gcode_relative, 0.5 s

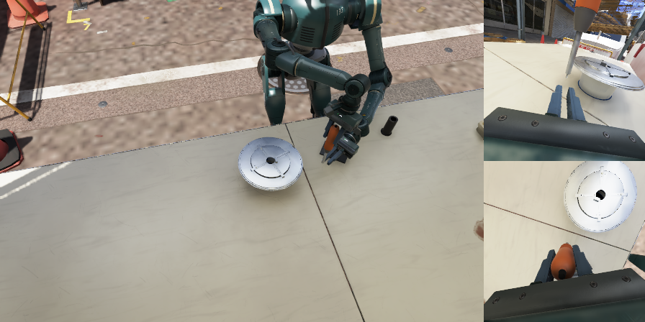R 619 -136 1024, 13 -22 -97, -86 -51 0, 32. L 598 -99 842, 49 -85 -16, -87 -50 0, 11. Base. Camera 1240 -597 1914, -55 13 -83, 22 97 0

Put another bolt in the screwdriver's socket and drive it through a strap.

T1 G91 G1 X2.5 Y-37.6 Z28.0 A0.5 B0.3 C9.4 S0.3
T2 G91 G1 X-21.5 Y21.4 Z-2.5 A2.5 B14.9 C3.6 S8.0
